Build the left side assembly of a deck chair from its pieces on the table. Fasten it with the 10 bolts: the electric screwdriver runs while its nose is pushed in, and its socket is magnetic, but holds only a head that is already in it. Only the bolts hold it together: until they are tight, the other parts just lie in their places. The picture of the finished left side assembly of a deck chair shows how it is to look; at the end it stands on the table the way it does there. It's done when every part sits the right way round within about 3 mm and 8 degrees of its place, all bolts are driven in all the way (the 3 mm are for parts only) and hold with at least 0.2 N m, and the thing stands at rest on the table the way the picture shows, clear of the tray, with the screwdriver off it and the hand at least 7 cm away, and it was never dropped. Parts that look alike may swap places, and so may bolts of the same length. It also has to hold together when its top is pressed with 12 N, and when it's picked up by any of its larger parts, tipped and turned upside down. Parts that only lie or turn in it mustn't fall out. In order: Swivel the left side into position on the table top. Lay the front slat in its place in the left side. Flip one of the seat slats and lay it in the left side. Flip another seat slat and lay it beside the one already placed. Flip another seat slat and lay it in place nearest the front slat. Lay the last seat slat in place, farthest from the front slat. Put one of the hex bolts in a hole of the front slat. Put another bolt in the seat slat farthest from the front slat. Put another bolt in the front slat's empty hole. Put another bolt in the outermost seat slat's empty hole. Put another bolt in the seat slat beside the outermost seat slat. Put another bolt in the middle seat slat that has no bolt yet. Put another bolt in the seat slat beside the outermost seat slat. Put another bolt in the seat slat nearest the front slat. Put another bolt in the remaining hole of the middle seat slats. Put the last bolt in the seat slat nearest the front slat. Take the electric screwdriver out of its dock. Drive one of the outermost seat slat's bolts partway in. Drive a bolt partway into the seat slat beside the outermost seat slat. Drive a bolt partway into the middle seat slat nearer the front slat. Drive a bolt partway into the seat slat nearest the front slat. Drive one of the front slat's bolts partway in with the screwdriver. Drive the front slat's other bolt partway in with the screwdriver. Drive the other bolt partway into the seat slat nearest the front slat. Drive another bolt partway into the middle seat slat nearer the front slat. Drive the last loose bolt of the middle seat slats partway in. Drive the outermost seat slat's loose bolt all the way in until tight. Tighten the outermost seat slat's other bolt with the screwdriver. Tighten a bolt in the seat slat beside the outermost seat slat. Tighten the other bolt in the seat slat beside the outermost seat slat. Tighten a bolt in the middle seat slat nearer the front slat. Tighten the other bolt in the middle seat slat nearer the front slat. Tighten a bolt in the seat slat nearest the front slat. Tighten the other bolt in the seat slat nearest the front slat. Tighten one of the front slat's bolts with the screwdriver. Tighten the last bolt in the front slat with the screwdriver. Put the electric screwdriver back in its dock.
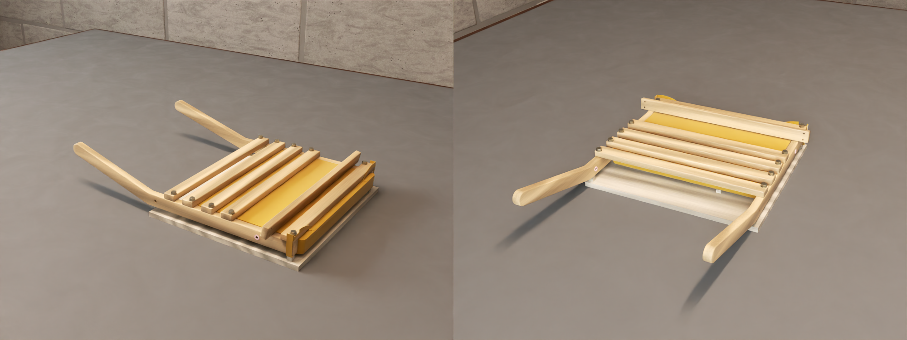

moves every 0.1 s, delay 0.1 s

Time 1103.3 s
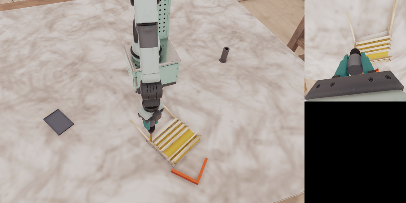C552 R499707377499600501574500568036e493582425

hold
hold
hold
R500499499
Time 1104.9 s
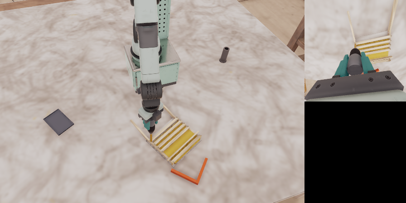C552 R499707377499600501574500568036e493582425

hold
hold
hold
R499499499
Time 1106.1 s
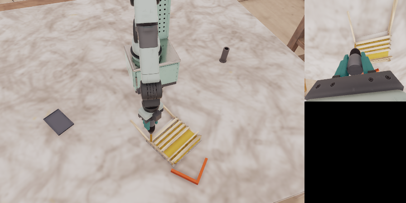C552 R499707377499600501574500568036e493582425

hold
hold
hold
hold
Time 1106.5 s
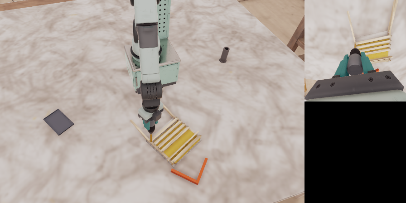C552 R499707377499600501574500568036e493582425

R500498499
R499499498
R498501498
R498505497
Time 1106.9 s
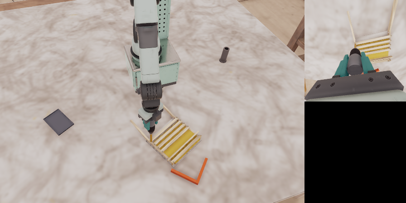C552 R498707376500600501574499568036e493583424

R499504498
R500498501
R501496502
hold
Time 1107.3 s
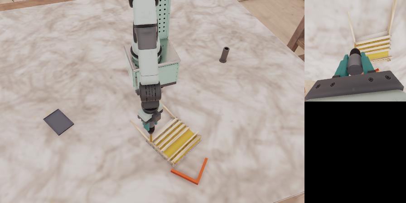C552 R498707376500600501574499568036e493582424

hold
hold
hold
hold
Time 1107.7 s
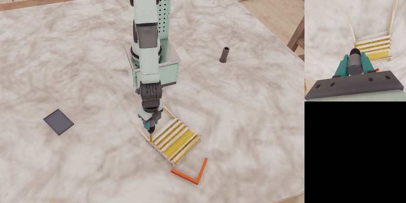C552 R498707377500600501574500568036e493582424

hold
hold
hold
R499499499
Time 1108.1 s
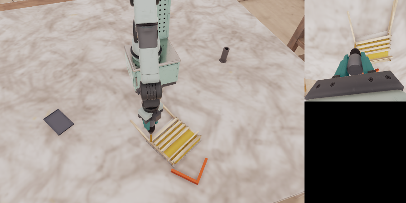C552 R498707376500600501574500568036e493582424

R498500498
R497504497
R498505498
R500500500
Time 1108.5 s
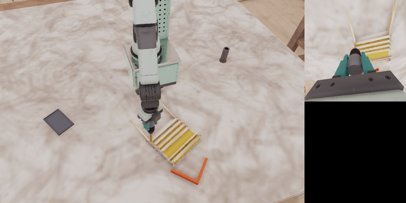C552 R498707376501600502573498568036e492583423

R502497502
hold
R501499501
hold
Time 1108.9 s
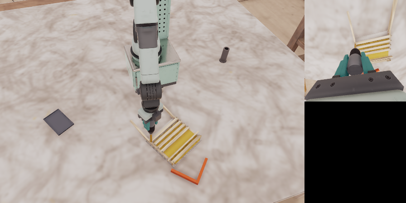C552 R498707376500600501574500568036e493582424

hold
hold
hold
hold
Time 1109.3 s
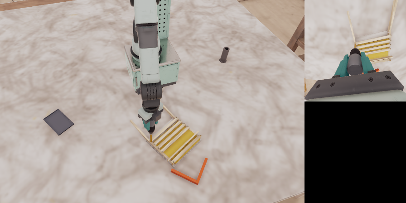C552 R499707376499600501574500568036e493582424

hold
R500499499
R499499498
R498502497
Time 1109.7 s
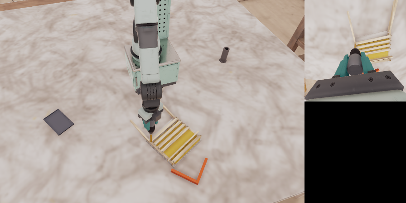C552 R499707376499600501574500568036e493582424

R497506497
R499504498
R501498500
R502497501
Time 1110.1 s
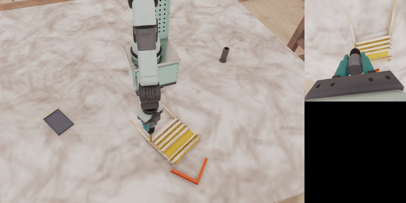C552 R498707376501600502574498568036e492583423

hold
hold
hold
hold
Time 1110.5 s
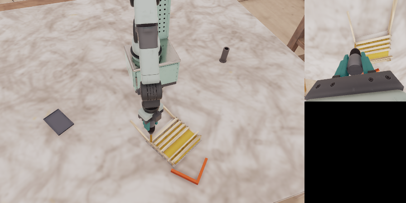C552 R499707376499600501574500568036e493583424

hold
hold
hold
hold
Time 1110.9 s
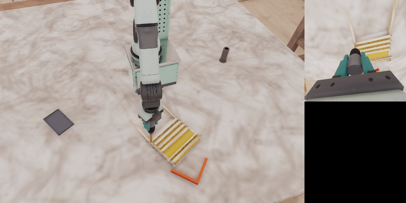C552 R499707376499600501574500568036e493583424

R500499499
R499500498
R498504497
R497506498
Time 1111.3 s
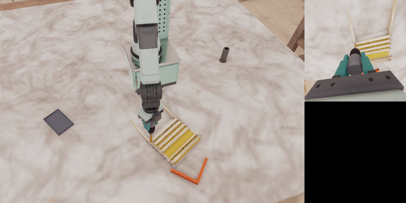C552 R498707376500600502574499568036e493583423

R500501500
R501496501
R501497501
hold
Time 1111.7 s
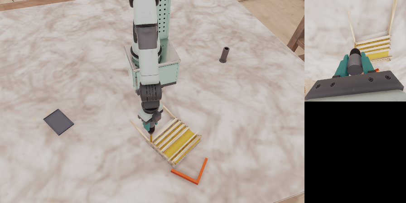C552 R499707376500600501574500568036e493583424

hold
hold
hold
hold
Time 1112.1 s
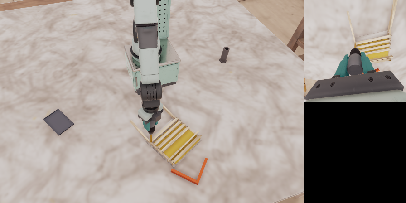C552 R499707376500600501574500568036e493583424

hold
hold
hold
hold
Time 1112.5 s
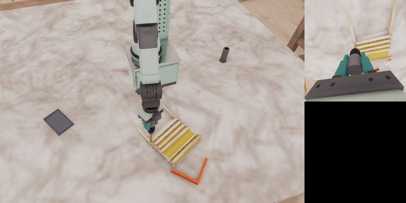C552 R499707376500600501574500568036e493583424

hold
hold
hold
hold
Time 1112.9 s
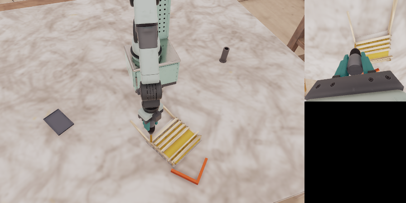C552 R499707376500600501574500568036e493583424

hold
hold
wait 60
R501498501500500501500
R502497501499500502500
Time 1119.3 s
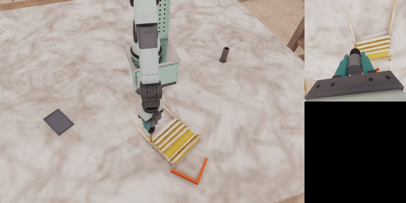C552 R499707376500600501574500568036e493583424

R505497504496500504500
R508498507493500506500
R509499509493500507500
R508499508495500506500
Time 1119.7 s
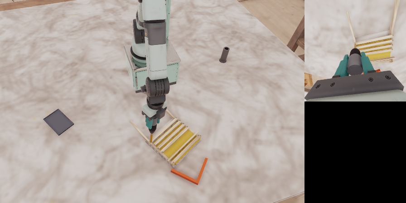C552 R501706378492599493573511567036e499581427

R507499507496500505500
R506499506496500504500
R506500506496500503500
R506500506496500503500
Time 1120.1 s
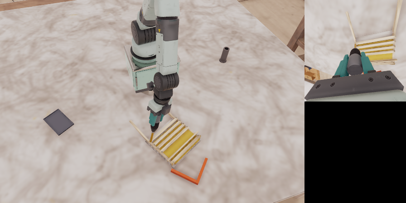C552 R504707381483597485572523566036e512580432

R506500506497500504500
R506501506497500504500
R505502505496500503500
R505501505496500504500
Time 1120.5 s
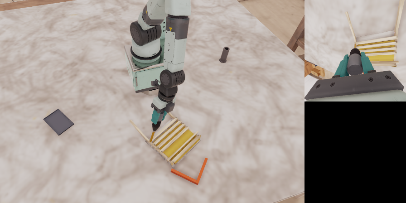C552 R506708384476595479570532564036e522581436

R506501506496499504500
R505501505496499504500
R504501503
R502499501
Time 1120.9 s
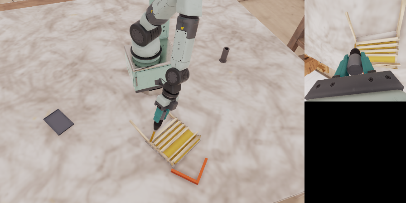C552 R508708385471592474568539562036e530583440

R502495501
R504489503501500499500
R509487508504499496500
R516487514506498492500
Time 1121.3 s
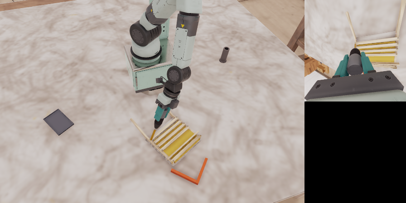C552 R510705387473594477568535564036e526580442

R520488519508498491500
R523491522509498492500
R524495523508499492500
R524498524507500492500
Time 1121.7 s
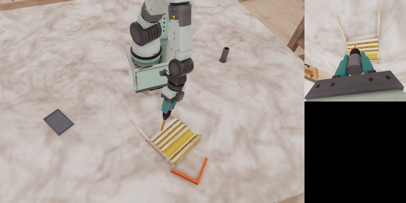C552 R519702395484598487570521568036e517575444

R525499526507500493500
R524499526508500493500
R521500522507500493500
R518501518505500495500
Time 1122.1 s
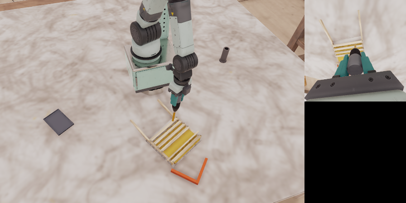C552 R530701407497600498572503570036e512573446

R510500511503500497500
hold
hold
hold
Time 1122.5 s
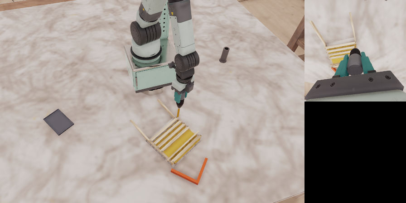C552 R533702410499600501572500570036e511573446

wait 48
R500500500
R500503502
R499506504
R498507505
R498505503
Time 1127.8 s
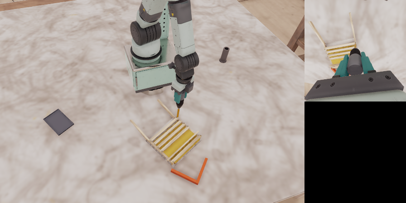C552 R532704411499600501572500570036e513574444

R499504501
R500503500
hold
R500501500
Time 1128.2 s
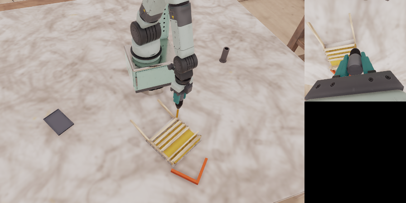C552 R532706412500600501572500570036e513575443

R501503501
R501506502
R501503501
R499498500
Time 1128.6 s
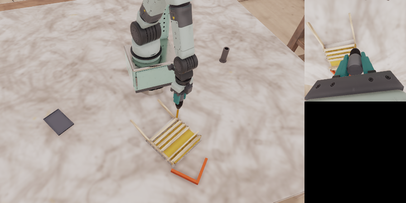C552 R532707412499600501572500570036e514575443

R499497499
R499498500
R500498500
hold
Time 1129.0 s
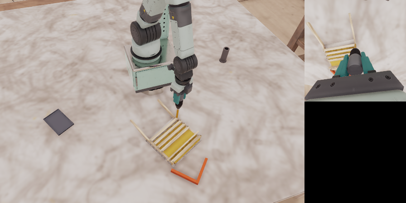C552 R532706412500600501572500570036e513575443

hold
hold
hold
hold
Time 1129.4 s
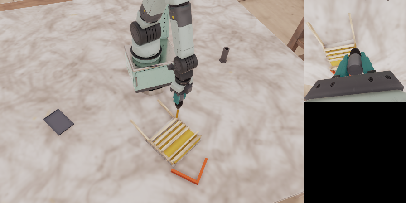C552 R532706412499600501572500570036e513575443

R500498500
hold
hold
hold
hold
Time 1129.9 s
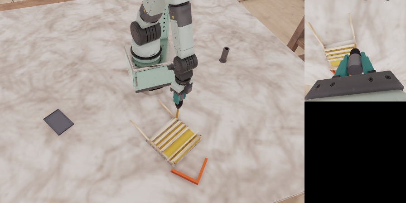C552 R532706412499600501572500570036e513575443

R501499500
R502501501
R502504502
R502506502
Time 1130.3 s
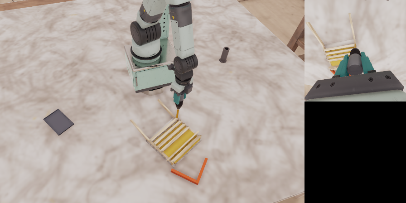C552 R532706412499600501572500570036e514575443

R501501501
R500496500
hold
R500500500
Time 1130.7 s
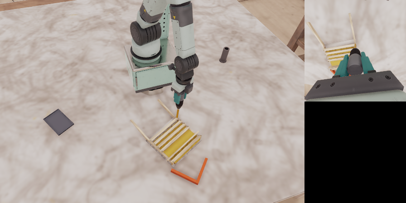C552 R533706412499600501572500570036e514575443

R501504501
R501505502
R500500501
R499496500
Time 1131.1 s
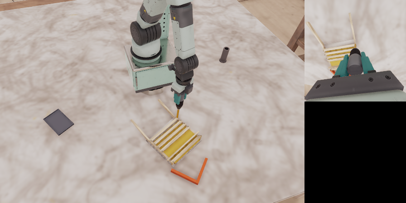C552 R533707412499600500572501570036e515575443

hold
R500500500
R501504502
R501506502
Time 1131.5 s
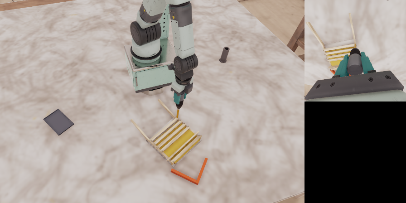C552 R533706412500600501572500570036e514575443

R500501501
R499496500
hold
R500501500
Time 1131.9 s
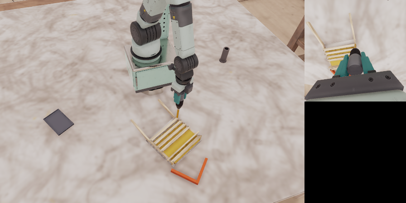C552 R532706412500600500572500570036e514575443

R501504502
R502506503
R501501502
R499497500
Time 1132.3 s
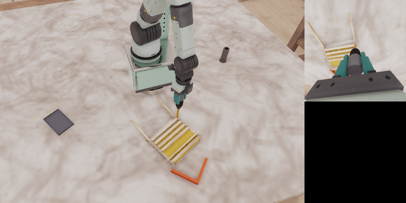C552 R533707412499600500572501570036e515575443

R499498500
R500501501
R501505502
R502506501
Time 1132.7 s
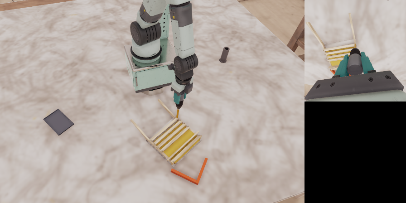C552 R533706412499600500572500570036e514575443

R500500500
R499496500
R499498500
R500500500
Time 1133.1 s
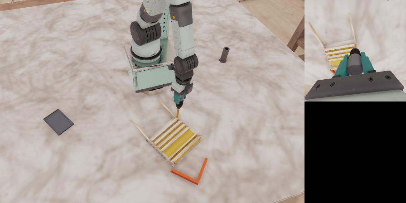C552 R533706412499600500572500570036e514575443

R501504502
R502505502
R500500501
R499496500
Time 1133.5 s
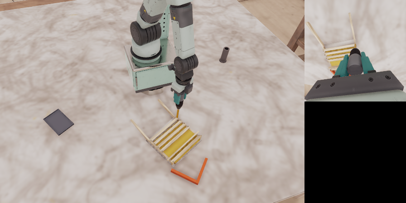C552 R533707412499600500572501570036e514575443

hold
R500500500
R501504501
R501506502
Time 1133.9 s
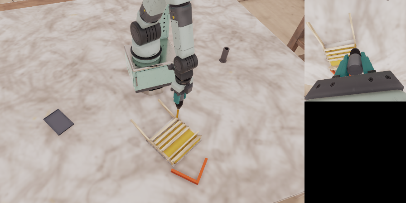C552 R532706412499600500572500570036e514575443

R500501500
R498496498
hold
hold
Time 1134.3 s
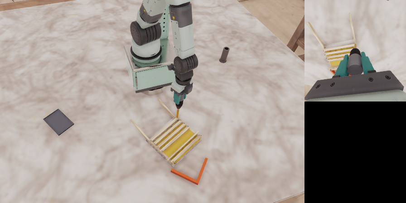C552 R532706412500600501572499570036e513575443

hold
hold
hold
hold
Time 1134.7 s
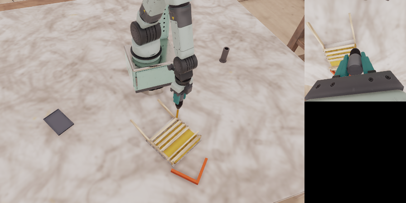C552 R532706412500600501572499570036e513575443

hold
hold
R500499500
R501500501
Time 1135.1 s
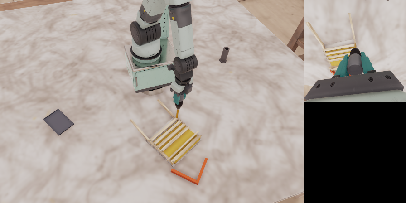C552 R532706412500600501572499570036e513575443

R502503502
R503506503
R502503502
R501497500
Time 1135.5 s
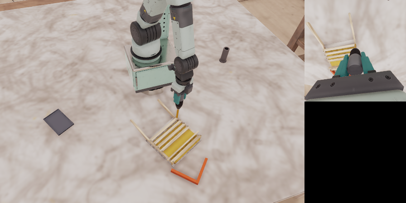C552 R533707412498600500572501570036e515575443

R500497499
hold
R501503502
R502506503
